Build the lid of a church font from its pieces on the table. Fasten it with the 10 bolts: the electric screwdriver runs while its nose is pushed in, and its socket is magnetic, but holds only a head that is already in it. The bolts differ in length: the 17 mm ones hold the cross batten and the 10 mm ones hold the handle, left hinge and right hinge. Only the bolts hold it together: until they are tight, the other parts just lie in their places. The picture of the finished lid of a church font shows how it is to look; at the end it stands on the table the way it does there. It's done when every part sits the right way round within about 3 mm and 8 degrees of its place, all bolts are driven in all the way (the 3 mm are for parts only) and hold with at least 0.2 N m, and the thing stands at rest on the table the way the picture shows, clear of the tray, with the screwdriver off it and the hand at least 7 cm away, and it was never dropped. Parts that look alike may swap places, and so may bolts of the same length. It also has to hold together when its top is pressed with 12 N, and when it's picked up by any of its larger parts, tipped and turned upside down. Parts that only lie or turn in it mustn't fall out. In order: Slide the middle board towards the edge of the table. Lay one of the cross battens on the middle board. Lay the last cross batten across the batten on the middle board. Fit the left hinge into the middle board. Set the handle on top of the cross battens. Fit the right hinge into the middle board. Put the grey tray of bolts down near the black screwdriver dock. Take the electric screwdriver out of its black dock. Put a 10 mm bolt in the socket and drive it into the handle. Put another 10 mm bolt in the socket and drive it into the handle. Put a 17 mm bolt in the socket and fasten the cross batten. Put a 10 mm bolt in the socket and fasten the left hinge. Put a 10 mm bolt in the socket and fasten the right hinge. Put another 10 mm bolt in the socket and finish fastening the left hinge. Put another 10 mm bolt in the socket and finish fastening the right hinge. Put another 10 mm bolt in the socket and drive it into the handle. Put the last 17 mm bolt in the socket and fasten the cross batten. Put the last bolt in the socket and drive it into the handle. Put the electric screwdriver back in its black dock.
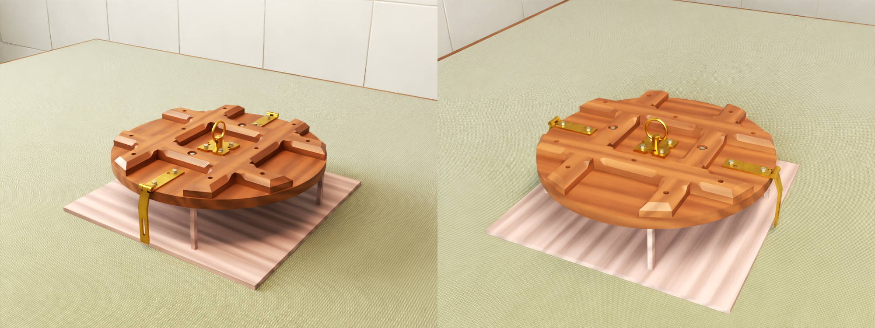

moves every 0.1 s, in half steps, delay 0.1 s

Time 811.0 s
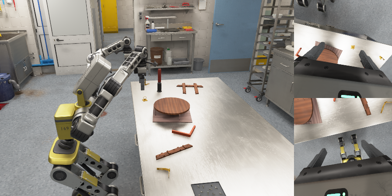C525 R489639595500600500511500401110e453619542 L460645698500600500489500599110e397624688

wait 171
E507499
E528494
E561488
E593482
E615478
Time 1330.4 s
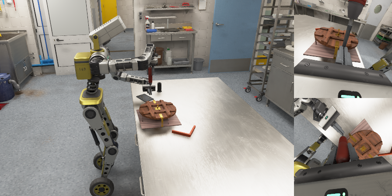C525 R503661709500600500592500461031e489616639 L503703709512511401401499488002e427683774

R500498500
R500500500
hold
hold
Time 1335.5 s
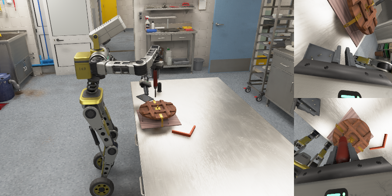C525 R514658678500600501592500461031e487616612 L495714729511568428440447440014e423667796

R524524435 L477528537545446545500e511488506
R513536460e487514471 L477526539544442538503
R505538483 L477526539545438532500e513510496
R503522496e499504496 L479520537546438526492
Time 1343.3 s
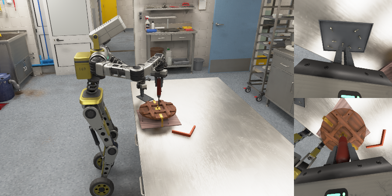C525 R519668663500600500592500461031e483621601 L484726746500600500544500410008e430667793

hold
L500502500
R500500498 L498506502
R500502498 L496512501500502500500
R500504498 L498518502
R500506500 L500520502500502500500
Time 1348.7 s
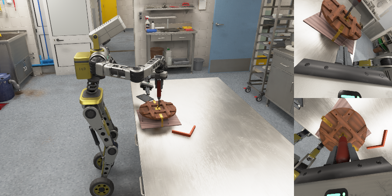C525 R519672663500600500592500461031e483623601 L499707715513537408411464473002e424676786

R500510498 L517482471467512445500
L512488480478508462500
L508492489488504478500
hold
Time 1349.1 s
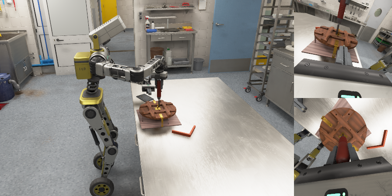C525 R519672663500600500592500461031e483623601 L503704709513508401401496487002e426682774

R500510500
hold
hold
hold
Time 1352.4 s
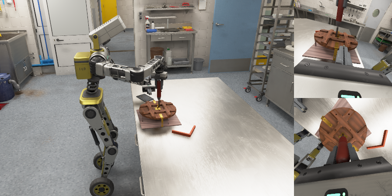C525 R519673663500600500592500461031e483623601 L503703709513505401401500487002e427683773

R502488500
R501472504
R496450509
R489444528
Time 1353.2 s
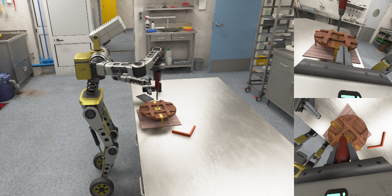C525 R515660675500600500592500461031e486617609 L503703709513506401401500487002e427683774

R470480590
R468486588
R470482588
R471486582
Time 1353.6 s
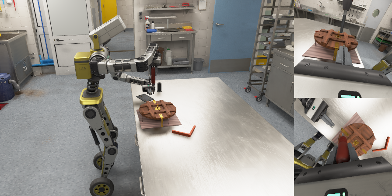C525 R508656695500600500592500461031e489614624 L503703708512505401401500488002e427683773

R473494574
R481502551
R489506528
R496508509
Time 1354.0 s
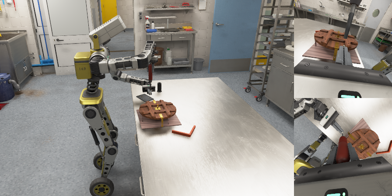C525 R503655709500600500592500461031e489613638 L503703709512505401401500487002e427683773

hold
R500502500
hold
R498498500
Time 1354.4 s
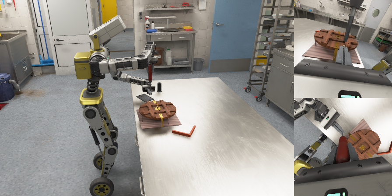C525 R503656709500600500592500461031e489613639 L503703709512505401401500487002e427683773

hold
hold
R500498500
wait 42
R500500500
R500502500
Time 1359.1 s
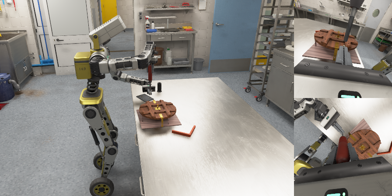C525 R503656709500600500592500461031e489613639 L503703709513505401401500487002e427683773

R500506498
R498508498
R498510498
R500510500
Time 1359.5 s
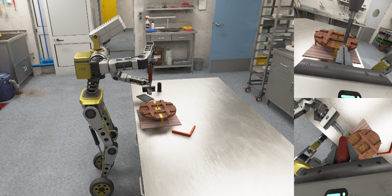C525 R503658709500600500592500461031e489614639 L503703709513505401401500487002e427683773

R500508500
R500508500
R500508500
R500510500
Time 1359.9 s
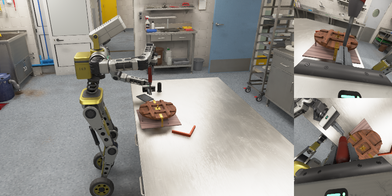C525 R503660709500600500592500461031e489615639 L503703709513506401401500487002e427683773

R500510500
R500510498 L500494498
R500510498
hold
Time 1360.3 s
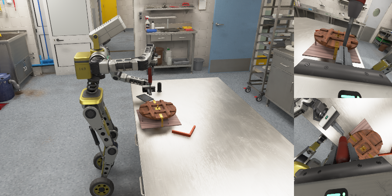C525 R503661709500600500592500461031e489616639 L503704709513507401401499487002e427683773

R500504500
R500502500
R500500500
R500498500
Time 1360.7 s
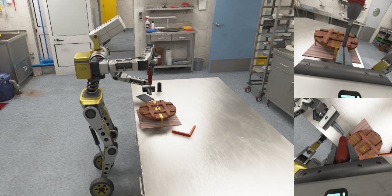C525 R503661709500600500592500461031e489616639 L503704708512506401401500488002e427683773

hold
R498500500
hold
hold
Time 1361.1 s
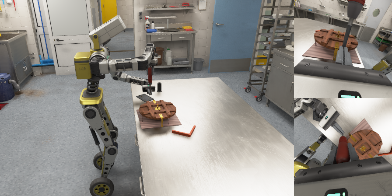C525 R503661709500600500592500461031e489616639 L503703708512506401401500487002e427683773

hold
hold
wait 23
L500498500498500500514
L500498500500500500512
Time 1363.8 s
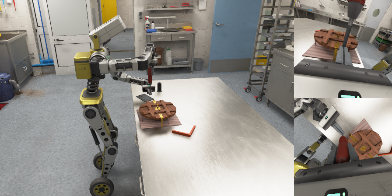C525 R503661709500600500592500461031e489616639 L503703708512505401401500487016e427683773

hold
hold
hold
L498502510
L498500524
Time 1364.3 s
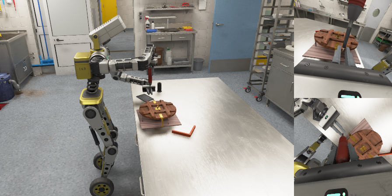C525 R503661709500600500592500461031e489616639 L503703708512506401401500488014e427683773

R503494496 L495502540504498511500
R504488489 L493508554511494528500
R510486467 L490516555522490547500
R518490442 L488522547529486564500
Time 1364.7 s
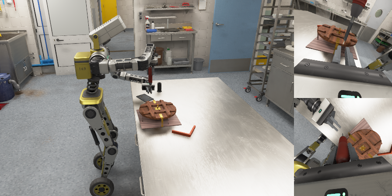C525 R504660706500600500592500461031e490616636 L502705719514517403403482482014e424679781

R525500419 L487526540534480573500
R529510408e494504418 L487528540535474575500
R529512404 L487526540533468575500e500458547
R527510403e484506420 L488524543534462571500
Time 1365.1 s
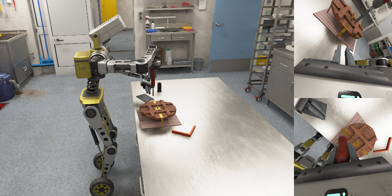C525 R510661687500600501592500461031e488617619 L499710728513548414431442457014e423669792

R523508419 L486528542537456567500e503468541
R518500444e488496455 L488520545538452564500
R508506469 L482526544536446561500e507476528
R504498491 L486518544537440553500
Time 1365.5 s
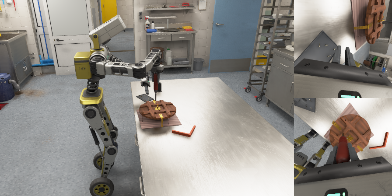C525 R514663674500600501592500461031e486619609 L496715736511572432475435428014e424664798

R498504500 L484524544538436549500
R500500502 L486522546539434545503
R500504500 L486524546540430540500
R500504500 L488522547541428532494
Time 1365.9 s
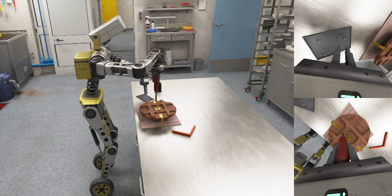C525 R514664674500600500592500461031e485619608 L493721747507593464541465416017e426659801

L488520547540428525500
L486518544539428521500
R502498502 L488514534532440514500
L492508523523460510500
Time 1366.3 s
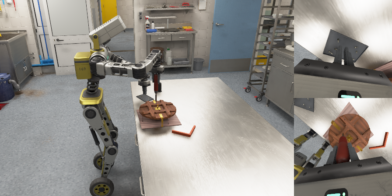C525 R514664674500600500592500461031e485619608 L490724756503600491578492438008e428660800

R500498500 L494506513513478506500
hold
hold
hold
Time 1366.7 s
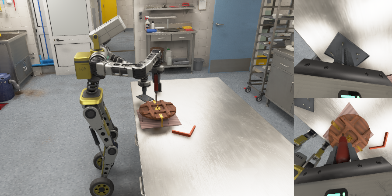C525 R514664674500600500592500461031e486620608 L489725758500600500586500450008e430661798

L500500500
hold
hold
hold
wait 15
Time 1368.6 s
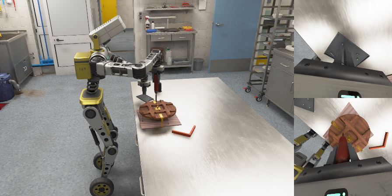C525 R514664674500600500592500461031e486620608 L489725758500600500586500449008e430661798

hold
hold
hold
hold
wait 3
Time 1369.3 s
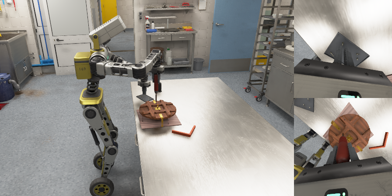C525 R514664674500600500592500461031e486620608 L489725758500600500586500449008e430661798

hold
hold
hold
hold
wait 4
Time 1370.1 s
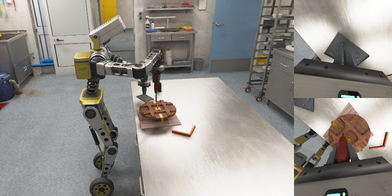C525 R514664674500600500592500461031e486620608 L489725758500600500586500449008e430661798

hold
hold
hold
hold
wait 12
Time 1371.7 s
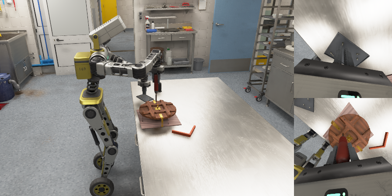C525 R514664674500600500592500461031e486620608 L489725758500600500586500449008e430661798

hold
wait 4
L498504500
R500500500 L498510502
R500502502 L498516502
